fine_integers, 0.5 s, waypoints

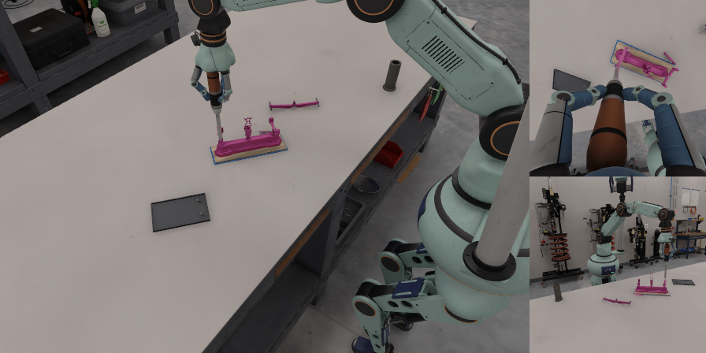R 601 176 236, 2 1 -100, -72 -70 -2, 22, tips 0 -26 145, 14 6 143, -14 7 143. Base. Camera -13 787 836, 42 -55 -73, -80 -60 -1
60150,17642,23609,-28743,12181,-186,2187,0,-2599,14525,1402,647,14316,-1384,669,14346,0,0,0

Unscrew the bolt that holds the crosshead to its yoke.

60104,17651,23678,-28200,13172,-183,734,100,405,12824,-988,-1352,12227,702,-1056,12646,-4,-93,1
